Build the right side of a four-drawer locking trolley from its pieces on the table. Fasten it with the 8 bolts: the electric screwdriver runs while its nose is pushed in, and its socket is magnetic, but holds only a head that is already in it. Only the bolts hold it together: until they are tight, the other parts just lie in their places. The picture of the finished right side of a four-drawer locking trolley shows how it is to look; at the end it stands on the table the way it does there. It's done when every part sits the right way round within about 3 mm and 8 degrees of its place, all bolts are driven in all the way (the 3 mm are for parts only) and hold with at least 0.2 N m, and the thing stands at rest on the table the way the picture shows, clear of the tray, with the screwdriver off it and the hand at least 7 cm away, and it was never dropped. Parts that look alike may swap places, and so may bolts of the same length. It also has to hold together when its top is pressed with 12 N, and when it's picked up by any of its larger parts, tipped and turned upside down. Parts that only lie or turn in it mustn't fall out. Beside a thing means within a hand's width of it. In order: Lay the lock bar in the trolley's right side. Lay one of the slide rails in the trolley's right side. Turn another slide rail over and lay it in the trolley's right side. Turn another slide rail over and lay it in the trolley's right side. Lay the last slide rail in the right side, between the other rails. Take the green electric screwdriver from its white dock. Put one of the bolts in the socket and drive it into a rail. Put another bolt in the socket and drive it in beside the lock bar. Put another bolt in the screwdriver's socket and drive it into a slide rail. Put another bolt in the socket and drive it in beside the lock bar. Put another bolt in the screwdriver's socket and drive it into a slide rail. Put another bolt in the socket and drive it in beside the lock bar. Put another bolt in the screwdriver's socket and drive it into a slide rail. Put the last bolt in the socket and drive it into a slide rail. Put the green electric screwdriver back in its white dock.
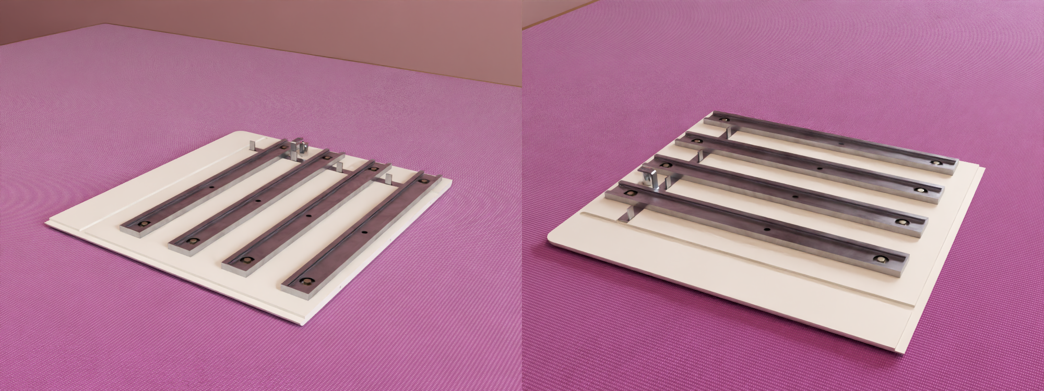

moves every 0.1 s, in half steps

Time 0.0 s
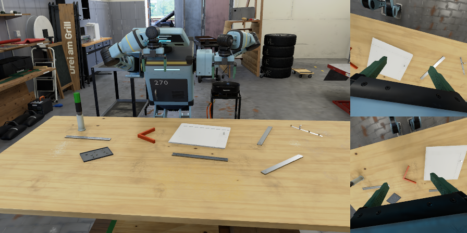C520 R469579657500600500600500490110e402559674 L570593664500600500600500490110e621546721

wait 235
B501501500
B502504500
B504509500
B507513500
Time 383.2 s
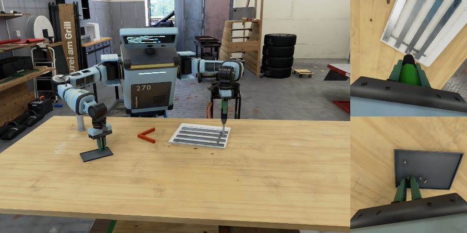C520 R402666581500600500430500429012e343590626 L564628614500600500497500600033e593581686

hold
hold
hold
hold
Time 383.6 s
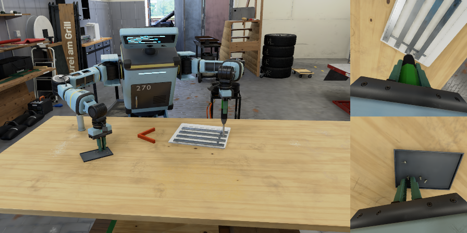C520 R402666581500600500430500429012e343590626 L564628614500600500497500600033e593581686

hold
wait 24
R501502498500500500495
hold
hold
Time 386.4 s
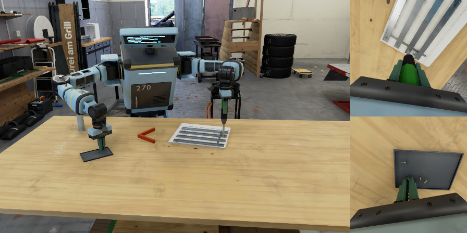C520 R402666581500600500430500429004e343590626 L564628614500600500497500600033e593581686

hold
R502500501500498500495
hold
R501498498 L500512500
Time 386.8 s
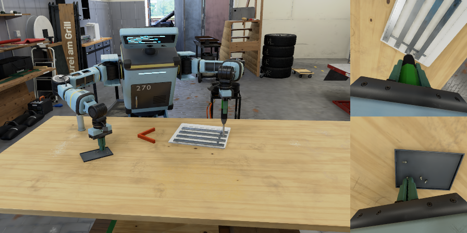C520 R402666581500600500431500428002e343590626 L564628614500600500497500600033e593581686

R501488498 L500506500
R500478500 L500494500
R500474500 L496474499
R500476500e498484499 L491456495499500502500
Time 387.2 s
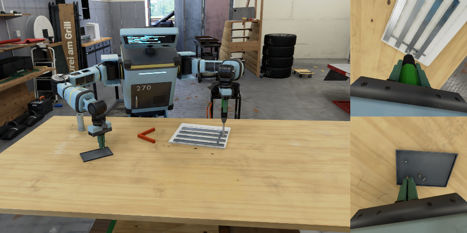C520 R402662581500600500431500428002e342589626 L564625614500600500498500600033e593580686

R499486502 L473440486499500508500e491476484
R499496502 L454442481499500515500
L431450473497500520500
L416460468495500526500
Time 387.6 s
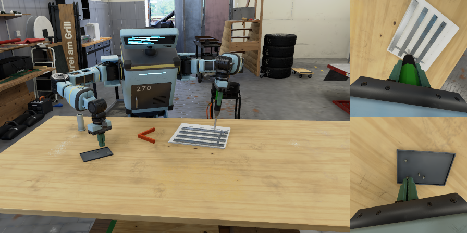C520 R402660581500600500431500428002e342587626 L552614609487599498497502600033e590577680

L407462464494500528500
L405462463494500528500e474494461
L403460463494500528500
L405460463496500528500
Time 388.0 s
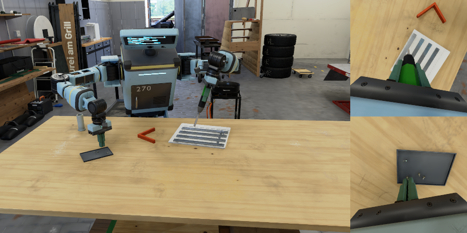C520 R402661581500600500431500428002e342587626 L532606601467594494497505600033e584576672

L403460463495500530500
L403464463494500530500
L413468469495500526500e469500468
L429470474496500522500
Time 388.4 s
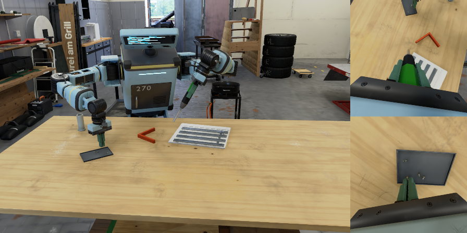C520 R402661581500600500431500428002e342587626 L514599595450586492496507600033e577577663

R500500500 L451478482496500516500
L469488491498500510500
L486492497
L496496499
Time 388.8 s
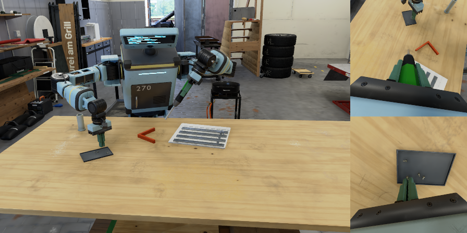C520 R402661581500600500431500428002e342587626 L506596592444582491495508600033e574577660

L500498500
hold
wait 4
R504498501 L498500499
R515492501501494496500 L494508498
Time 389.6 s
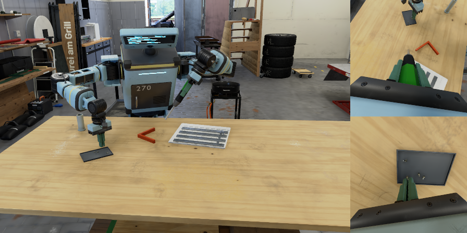C520 R402660581500600500431500428002e342587626 L506596592444582491495508600033e574577660

R533484501502486490500 L486520497
R556474505500478483500 L477532498499500502500
R574462508500470477500 L471542498
R589454507499464472500 L469546497
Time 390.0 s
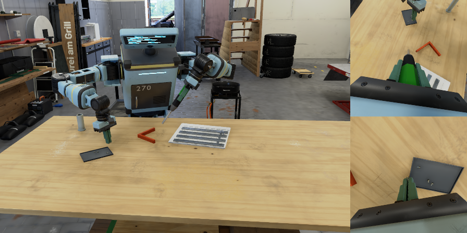C520 R414655582512599502443508418002e344586624 L501603591443582491495508600033e573581659

R598452506498460470500 L472540496
R599456508496460469500 L478530496
R603466510493462468500e531504479 L485520499
R607480509491462467500 L491512501
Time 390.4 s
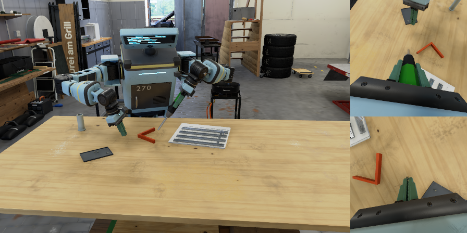C520 R435646583533594505473515405002e351587620 L496611590443582491495508600033e571584657

R610494508489462466500 L496504501e500496500
R610508508487464466500 L500500500
R604514508484466467500
R592514505485472471500
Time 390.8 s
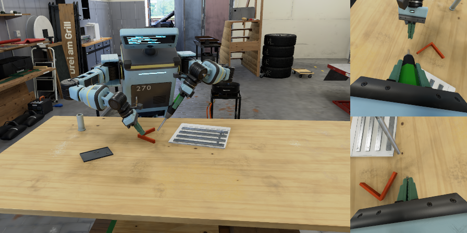C520 R459646585553584509503509400002e361594615 L496612590443582491495508600033e571584657

R573510505487478476500 L500498500
R548508502491486484500e524518494
R527504501495492490500
hold
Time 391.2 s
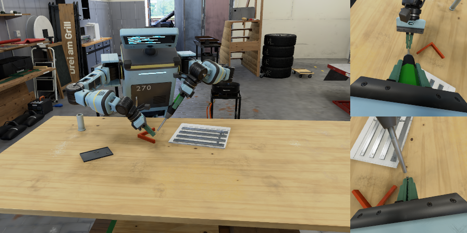C520 R471648586563577511516501401002e366598613 L496612590443582491495508600033e571584657

R502502501
hold
hold
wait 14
L496504499
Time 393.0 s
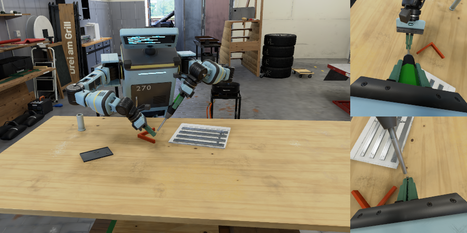C520 R471648586563577511516501401002e367599613 L496612590443582491495508600033e571584657

L494508500
R498498499 L494508500
L494506500
R500498500 L494506500
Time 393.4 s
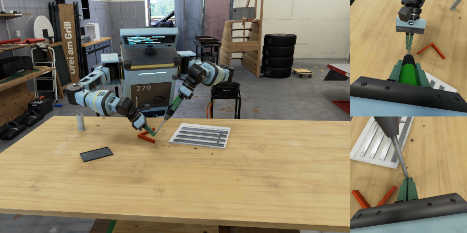C520 R471648586563577511516501401002e366599613 L494614590443582491495508600033e570585656

L496506501494508500500
L497502501478532496500
L497502501462554493500
L497502501456564493500
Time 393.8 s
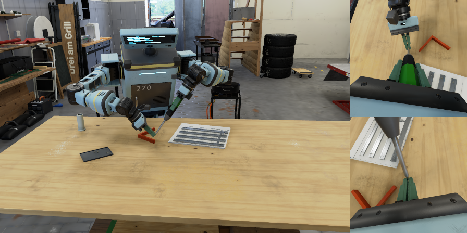C520 R471648586562577511516501401002e366599613 L494614590444582490517523596033e570587656

L497502501456566493500
L497500501456566493500e496506499
L497500501456566493500
L497502501455566494500
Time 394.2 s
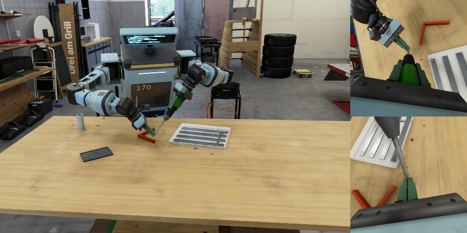C520 R471648586562577511516501401001e367598613 L494614590444582490563551559033e569588656

L497504501463552495500
L497502501492514499500
L499500502512484502500
L500498500512482502500
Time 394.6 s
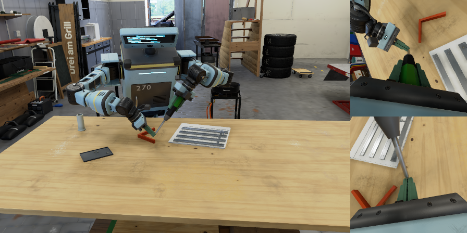C520 R471648586563577511516501401001e367598613 L494614590443582490568553551033e569590656

L502496501
hold
hold
hold
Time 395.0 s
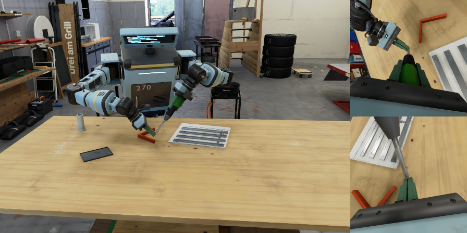C520 R471648586563577511516501401002e367598613 L494614590443582490567553552033e569589656

hold
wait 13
L500500500
L498502499
L497500497
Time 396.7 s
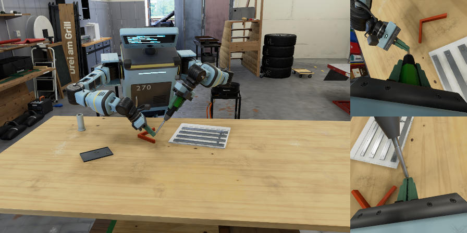C520 R471648586563577511516501401002e367598613 L494614590443582490567552552033e569590656

L495498496504496501500
L497498497518472504500e501490498
L496498501536448507500
L497498501542438509500
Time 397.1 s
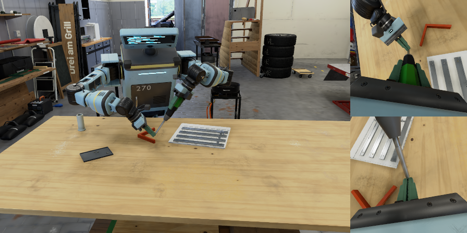C520 R471648586562577511516501401002e367599613 L493614590444582491549542576033e569588655

L497498501543436509500
L499500502546436508500e503488503
L499500502546436508500
L500500500544436507500
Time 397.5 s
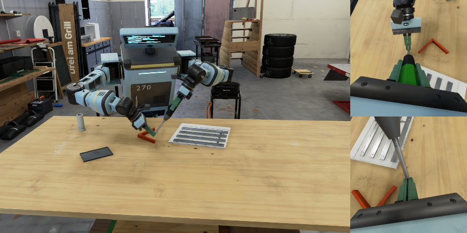C520 R471648586563577511516501401002e367598614 L493614590443582491503514599033e569586656

L500502500540442508500
L500500500514478503500
L502498501490514498500
L502496501486520497500
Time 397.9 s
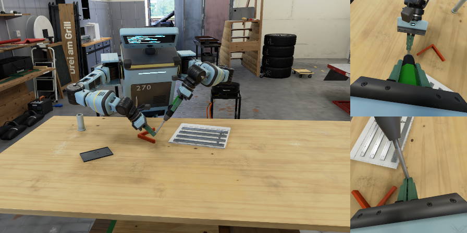C520 R471648586563577511516501401001e367598613 L493614590443582490491506599033e570586656

L502494501
hold
hold
L502496501
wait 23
L502498501
